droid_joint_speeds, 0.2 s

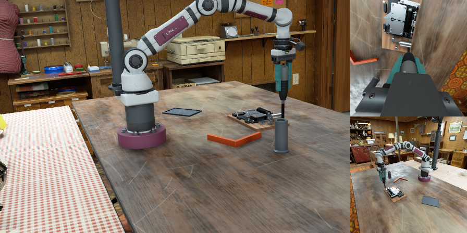R joints 9 52 58 -23 84 -130, 521 -82 146, 0 2 -100, 99 11 1, 32. Camera -315 -1402 450, 29 92 -25, 95 -32 -7

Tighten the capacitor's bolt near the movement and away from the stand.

[0.00, 0.00, 0.00, 0.00, 0.00, 0.00, 1.00]
